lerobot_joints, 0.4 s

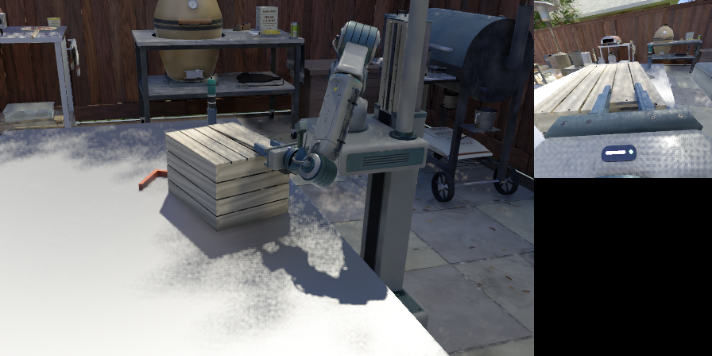R joints -68 60 -15 88 -46 104 -32, 422 263 205, 27 -96 -2, -96 -27 0, 42. Torso joints 529. Base. Camera 855 1555 662, -30 -88 -37, -95 31 2
{"j1.pos": -67.6, "j2.pos": 60.1, "j3.pos": -14.8, "j4.pos": 88.1, "j5.pos": -46.1, "j6.pos": 103.7, "j7.pos": -32.2, "grip.pos": 38, "t1.pos": 528.8, "forward.pos": 0.0, "left.pos": 0.0, "turn_left.pos": 0.0}

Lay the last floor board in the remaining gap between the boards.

{"j1.pos": -67.4, "j2.pos": 61.0, "j3.pos": -14.8, "j4.pos": 87.1, "j5.pos": -46.0, "j6.pos": 104.4, "j7.pos": -32.7, "grip.pos": 29, "t1.pos": 528.8, "forward.pos": 0.0, "left.pos": 0.0, "turn_left.pos": 0.0}
